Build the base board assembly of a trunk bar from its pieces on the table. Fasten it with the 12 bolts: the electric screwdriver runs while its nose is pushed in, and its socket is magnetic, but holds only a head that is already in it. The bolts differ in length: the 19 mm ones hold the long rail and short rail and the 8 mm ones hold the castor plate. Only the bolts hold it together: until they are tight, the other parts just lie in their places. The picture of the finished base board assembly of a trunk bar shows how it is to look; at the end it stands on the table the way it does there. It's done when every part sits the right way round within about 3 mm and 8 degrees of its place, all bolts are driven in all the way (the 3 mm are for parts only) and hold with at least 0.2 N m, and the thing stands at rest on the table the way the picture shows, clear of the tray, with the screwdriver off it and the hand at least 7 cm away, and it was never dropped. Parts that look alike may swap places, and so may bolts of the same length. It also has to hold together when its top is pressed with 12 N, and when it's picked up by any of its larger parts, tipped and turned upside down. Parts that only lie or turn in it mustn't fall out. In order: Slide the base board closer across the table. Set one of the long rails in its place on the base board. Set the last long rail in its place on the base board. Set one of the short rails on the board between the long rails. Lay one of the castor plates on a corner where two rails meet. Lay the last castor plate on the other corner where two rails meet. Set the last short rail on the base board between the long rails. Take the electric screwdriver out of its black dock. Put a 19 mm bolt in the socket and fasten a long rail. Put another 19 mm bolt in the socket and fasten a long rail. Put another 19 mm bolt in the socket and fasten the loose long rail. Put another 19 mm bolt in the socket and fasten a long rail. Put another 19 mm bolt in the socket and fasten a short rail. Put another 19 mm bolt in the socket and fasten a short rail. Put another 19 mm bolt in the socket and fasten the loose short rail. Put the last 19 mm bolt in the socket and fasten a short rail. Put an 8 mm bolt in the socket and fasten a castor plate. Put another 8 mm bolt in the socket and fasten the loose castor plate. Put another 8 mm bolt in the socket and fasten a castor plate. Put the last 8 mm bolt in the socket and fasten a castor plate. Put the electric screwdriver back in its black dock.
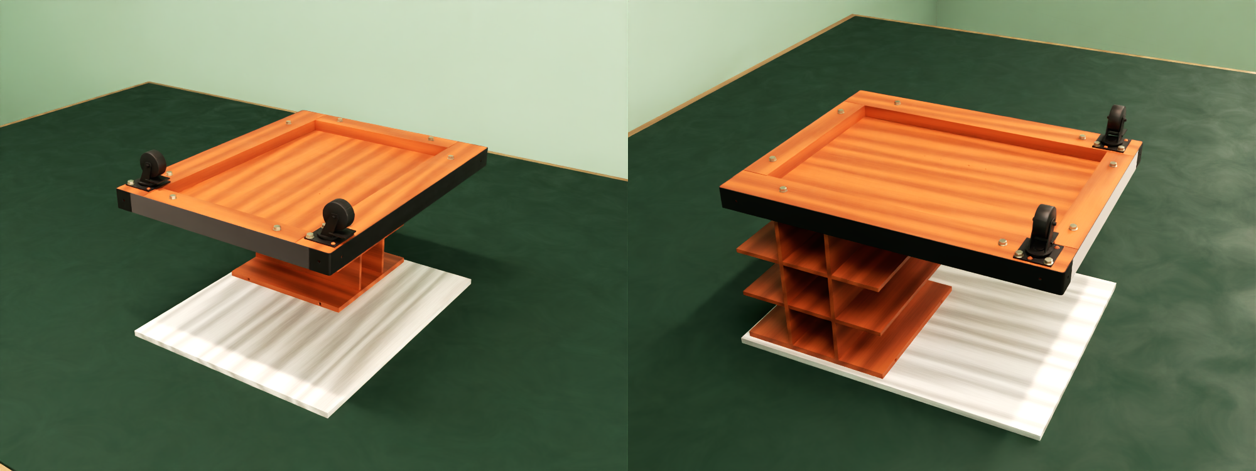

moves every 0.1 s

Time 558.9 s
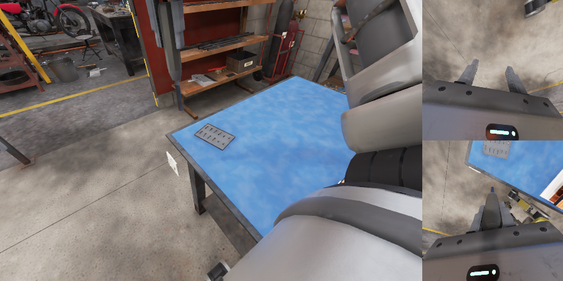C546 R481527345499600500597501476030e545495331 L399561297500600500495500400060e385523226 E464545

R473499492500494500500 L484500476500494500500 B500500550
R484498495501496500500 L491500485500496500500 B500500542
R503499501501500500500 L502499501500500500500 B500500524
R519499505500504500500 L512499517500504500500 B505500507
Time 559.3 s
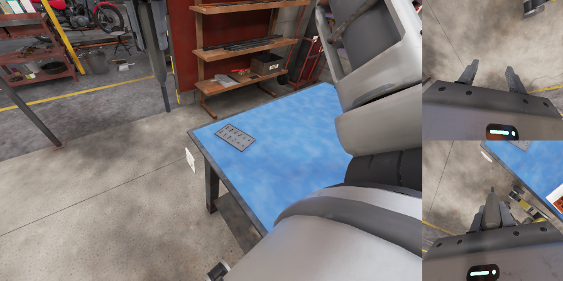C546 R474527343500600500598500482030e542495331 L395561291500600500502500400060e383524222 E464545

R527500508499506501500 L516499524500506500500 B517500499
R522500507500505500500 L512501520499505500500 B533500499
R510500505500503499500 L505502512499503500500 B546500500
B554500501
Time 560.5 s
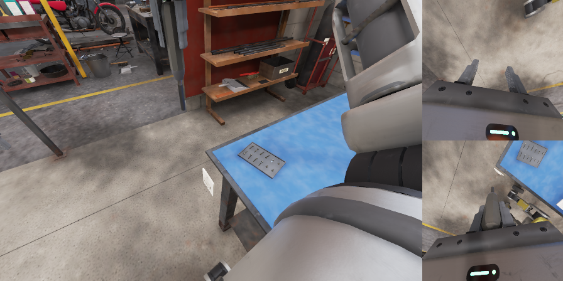C546 R483527345500600500597500475030e550496332 L400561299500600500494500400060e386523231 E464545

R511500503500503500500 L507501510500503500500 B500500478
R512499503500503500500 L508500511500503500500 B501500471
R513499502500503500500 L508499510500503500500 B501500466
R513499501500503500500 L508499510500503500500 B501500460
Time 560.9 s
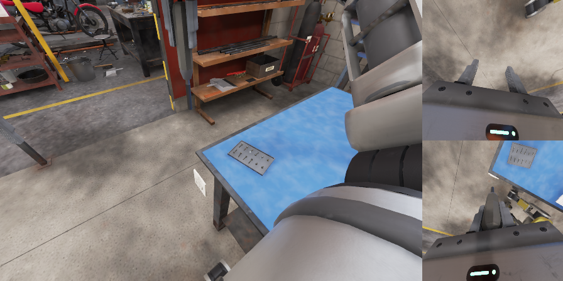C546 R488527346499600500596501470030e554497331 L404561303500600500490500401060e388523235 E464545

R512499502500503500500e511499498 L508500510500503500500 B500500454
R512498502500503500500 L508500509 B500500449
R511498501500502500500 L508500509500502500500 B500500444
R510500501500502500500 L507500509500503500500 B500500439
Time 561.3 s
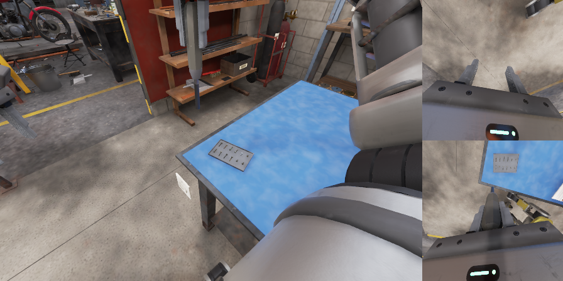C546 R493527347499600500594501467030e559498331 L407561307500600500486500401060e391523239 E464545

R510499501500502500500 L507500508500503500500 B500500434
R511498500500502500500 L507500507500502501500 B500500430
R509498500500502500500 L507500507500502501500 B500500426
R508499500500502500500 L506500506501502500500 B500500423
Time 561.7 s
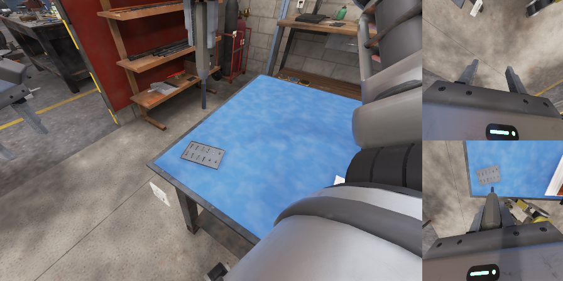C546 R497527347499600500593501464030e566499329 L410561310500600499483499401060e394522246 E464545

R507499500500502499500 L505499505 B500500421
R506499500 L504500504500501500500 B500500419
R505499500500501500500 L504500504500501500500 B500500416
R505499500 L504500503500502500500 B500500414
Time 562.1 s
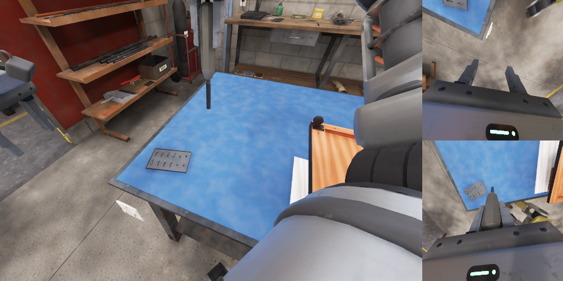C546 R500527347500600500592500462030e565499330 L412561313500600500481500402060e394522245 E464545

R505499500500501500500 L503499503 B500500414
L502499502 B500500414
R501499500500501500500 B500500413
R501498500 B500500413
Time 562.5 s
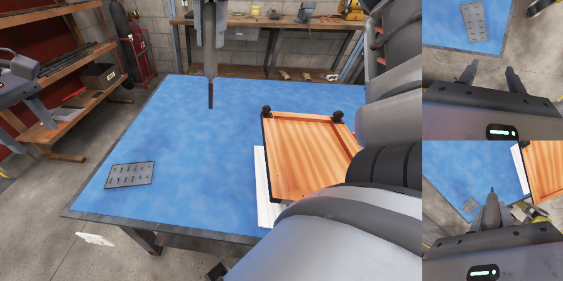C546 R501527347500600500592500461030e569500328 L413561314500600499479499402060e396522249 E464545

B500500415
R499499499 L499500499 B500500417
R497499499 L498500498 B500500418
R496499499500499500500 L498500497500499500500 B500500420
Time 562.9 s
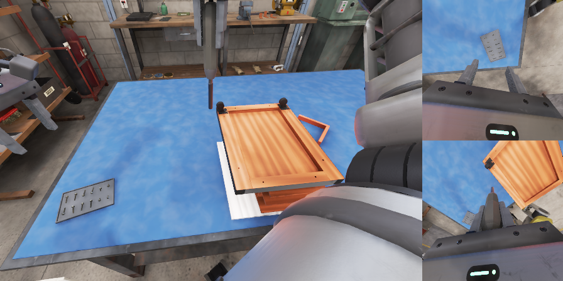C546 R501527347500600499592500460030e565500330 L412561313500600500479500402060e395522245 E464545

R496499500 L498500496 B500500423
R495499499501498500500 L496500495500499500500 B500500427
R494499499 L495500495501498500500 B500500431
R492499499500498500500 L495500495 B500500435
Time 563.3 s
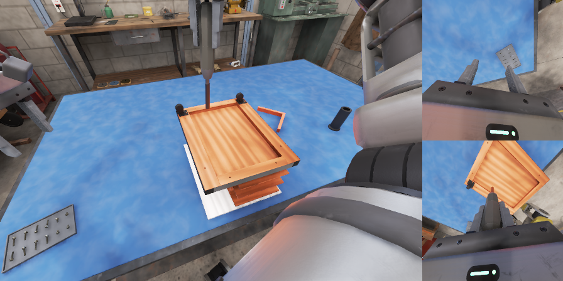C546 R499527347499600500593501462030e564499330 L411561312500600500482500402060e394522244 E464545

R492499499 L495500494500498500500 B500500439
R492498499500498500500 L494500493 B500500444
R491498499500498500500 L494500492500498500500 B500500449
R490499499500498500500 L493500492500498500500 B500500454
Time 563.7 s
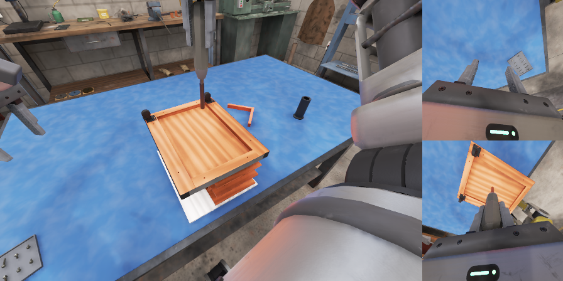C546 R495527347499600500594501465030e561499331 L408561309500600500484500401060e392523241 E464545

R489499499500498500500 L493500492500497500500 B500500460
R489499498500497500500 L492500491500497500500 B500500466
R488499498500497500500 L492500490500497500500 B500500472
R488499498501497500500 L492500490500498500500 B500500479
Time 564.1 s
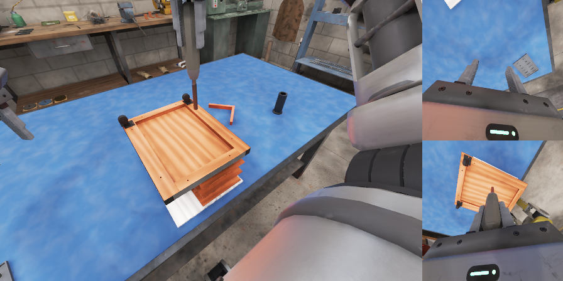C546 R491527346499600499595500469030e556498331 L405561305500600500488500401060e389523237 E464545

R488499498501497500500e490494499 L492500490500497500500 B500500485
R487499498500497500500 L492500489500497500500 B500500491
R487498497500497500500 L492500489500497500500
R489499497500497500500 L493500490500498500500
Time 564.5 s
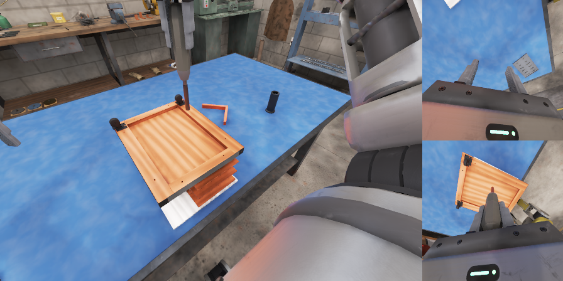C546 R486527346499600500596501472030e552496331 L402562301500600500492500400060e387523232 E464545

R492499498 L494500492500498500500
R495499499500499500500 L496500495
L499500498
hold
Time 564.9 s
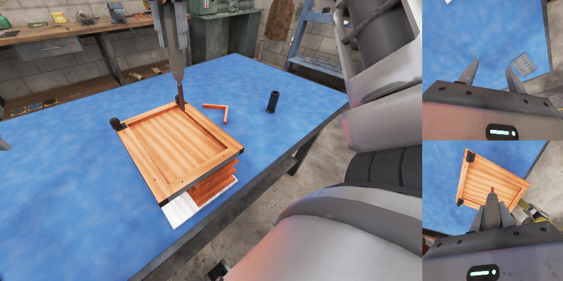C546 R483527345499600500597500475030e550496331 L400562299500600500494500400060e386524230 E464545

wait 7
E501500
E516500
E545500
E579500
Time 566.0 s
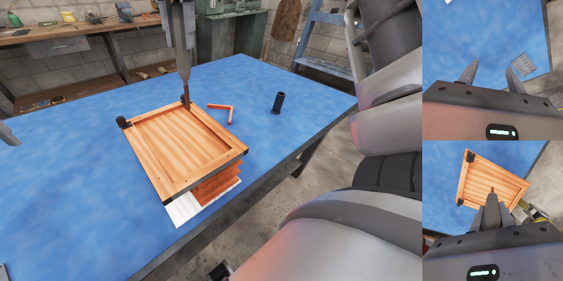C546 R486527346499600500596501472030e553496330 L402562302500600500491500400060e386524234 E466545

E604500
E612500
E600500
E569500
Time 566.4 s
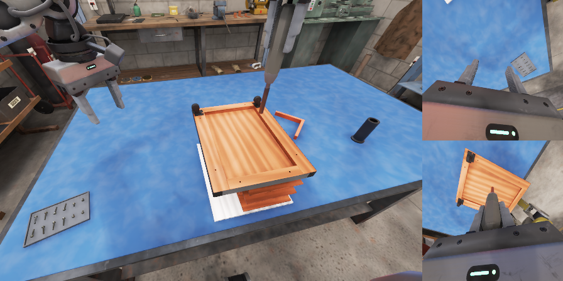C546 R540527340499600500573501431030e592496295 L445562339499600500447500415060e399524285 E493545

hold
hold
hold
hold
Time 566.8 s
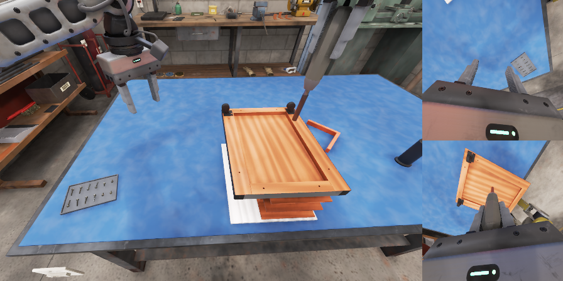C546 R553527334500600500563501423030e599496283 L459562345499600500437500423060e407524298 E500545

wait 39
R500498500 L500499500
R500494500 L500495500
R500487500e500487500 L500487500e500487500
R500479499e501478500 L500480499e499478500
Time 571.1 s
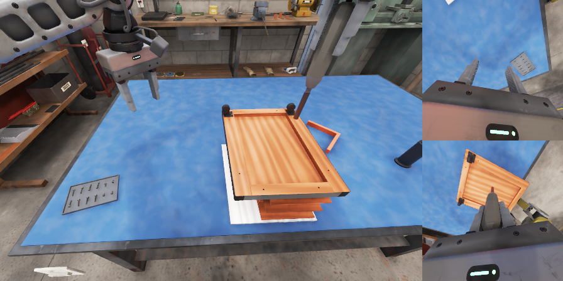C546 R553526334500600500563500423030e599497283 L459560345499600500436500423060e407524298 E500545

R499473499e502472500 L500474499e499473500
R500470500e501470501 L500472500e499471500
R500467501e501467501 L499469501e500468500
R500467500e503465502 L500468500e499468501
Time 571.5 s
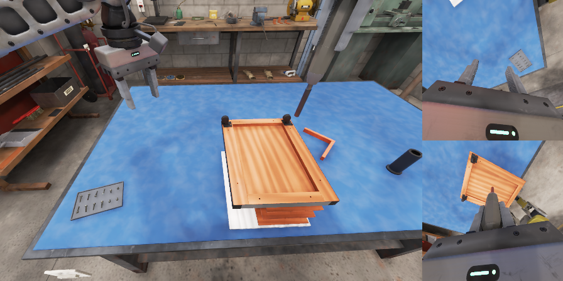C546 R553524334499600500563501423030e598495282 L459558345499600500436500423060e407522298 E500545

R499469499e504467503 L500469499e499470501
R500473500e506470504 L500474500e499473502
R500479500e507475504 L500480500e498479502
R500486500e507482505 L500487500
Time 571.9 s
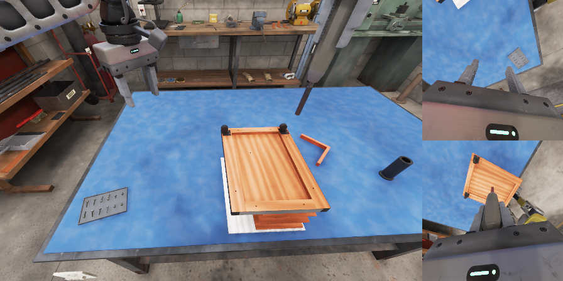C546 R553523334499600500563501423030e597493282 L459557345499600500436500423060e408519298 E500545

Re506490504
Le499501502
hold
L500500500
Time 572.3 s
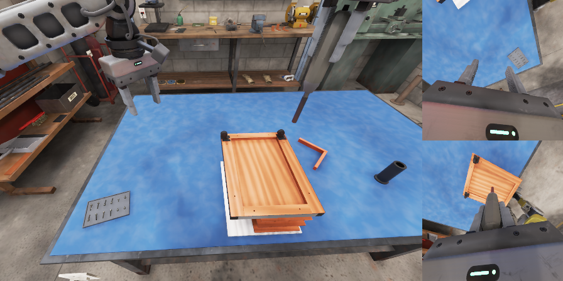C546 R553529334500600500563500423030e600496283 L459563345499600500436499423060e407525298 E500545

hold
hold
hold
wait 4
L500500499500500500503
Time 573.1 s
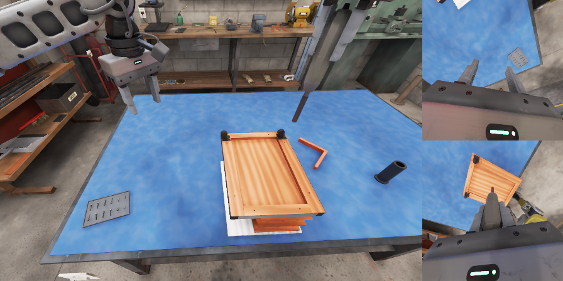C546 R553528334500600500563501423030e599496283 L459562345499600500436500423060e407525298 E500545

L496505497500501500500
L490512495500503500493
L482522493500505500500
L477531490500507500500
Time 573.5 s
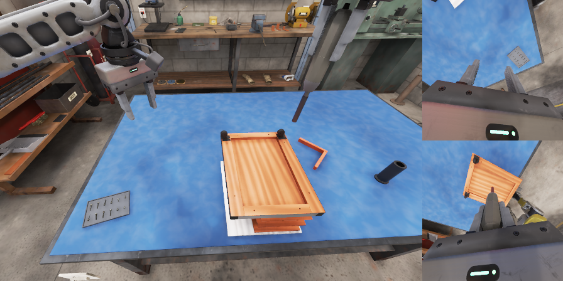C546 R553528334499600500563501423030e599496283 L456566343499600500434500425056e403527296 E500545

L472537488500509500500
L469538486500509500495
L469538486500509500500
L471538487500509500500
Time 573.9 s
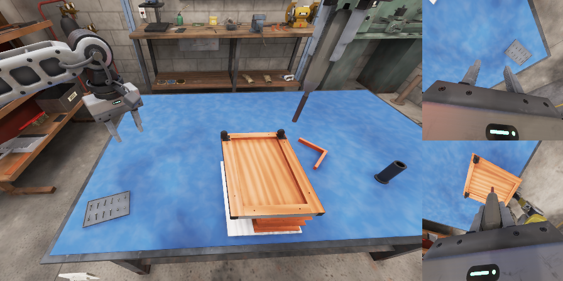C546 R553528334499600500563501423030e599496283 L444582338499600500425500434051e392534287 E500545

L473537487499510500500
L473536486499510500496
L472536486500509500500
L471538484500509500497
